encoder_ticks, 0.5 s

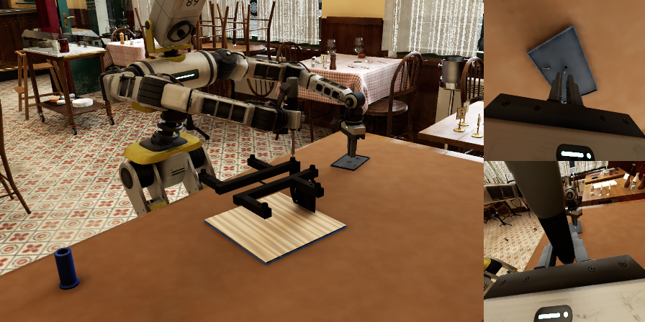R joints 97 12 -114 60 10 60 -100, 500 107 290, -28 93 -25, 96 29 0, 29. L joints 51 69 -62 70 -99 77 -122, 428 518 39, -1 -1 -100, -86 51 1, 10. Torso joints 393. Base. Camera 1385 -926 690, -69 63 -37, 69 73 -4
3153,2184,749,2729,2158,2734,911,29,2626,2835,1340,2847,924,2927,661,10,393,0,0,2048

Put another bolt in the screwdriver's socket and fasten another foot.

3154,2184,749,2731,2158,2734,911,0,2614,2821,1335,2829,917,2906,657,10,393,0,0,2048
